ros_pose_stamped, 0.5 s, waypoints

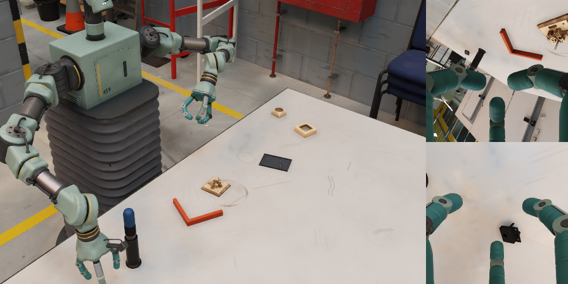R 559 -500 81, 12 4 -99, -4 -100 -5, 72, tips 0 -51 151, 35 21 152, -35 20 152. L 368 134 209, 22 -73 -64, 25 68 -69, 26, tips 0 21 132, 19 -10 132, -18 -10 133. Base. Camera 1406 -1093 1204, -51 65 -56, 78 62 2
right_pose: {position: {x: 0.5587, y: -0.5003, z: 0.0806}, orientation: {x: -0.998, y: 0.021, z: -0.060, w: 0.024}}
right_gripper: {position: 0.0725}
right_thumb: {thumb_x: 0.0000, thumb_y: -0.0515, thumb_z: 0.1513}
right_index: {index_x: 0.0353, index_y: 0.0206, index_z: 0.1517}
right_middle: {middle_x: -0.0349, middle_y: 0.0202, middle_z: 0.1518}
left_pose: {position: {x: 0.3678, y: 0.1344, z: 0.2086}, orientation: {x: 0.072, y: 0.903, z: -0.394, w: 0.155}}
left_gripper: {position: 0.0263}
left_thumb: {thumb_x: 0.0000, thumb_y: 0.0209, thumb_z: 0.1324}
left_index: {index_x: 0.0186, index_y: -0.0105, index_z: 0.1320}
left_middle: {middle_x: -0.0185, middle_y: -0.0105, middle_z: 0.1328}
base: {forward: 0.0000, left: 0.0000, turn_left: 0.000}

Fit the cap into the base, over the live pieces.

right_pose: {position: {x: 0.5231, y: -0.5180, z: 0.0655}, orientation: {x: -0.898, y: 0.426, z: -0.107, w: -0.016}}
right_gripper: {position: 0.0064}
right_thumb: {thumb_x: 0.0000, thumb_y: -0.0244, thumb_z: 0.1388}
right_index: {index_x: 0.0130, index_y: 0.0075, index_z: 0.1330}
right_middle: {middle_x: -0.0128, middle_y: 0.0077, middle_z: 0.1330}
left_pose: {position: {x: 0.3677, y: 0.1348, z: 0.2076}, orientation: {x: 0.072, y: 0.904, z: -0.392, w: 0.156}}
left_gripper: {position: 0.0261}
left_thumb: {thumb_x: 0.0000, thumb_y: 0.0207, thumb_z: 0.1321}
left_index: {index_x: 0.0193, index_y: -0.0106, index_z: 0.1321}
left_middle: {middle_x: -0.0183, middle_y: -0.0105, middle_z: 0.1329}
base: {forward: 0.0000, left: 0.0001, turn_left: 0.000}
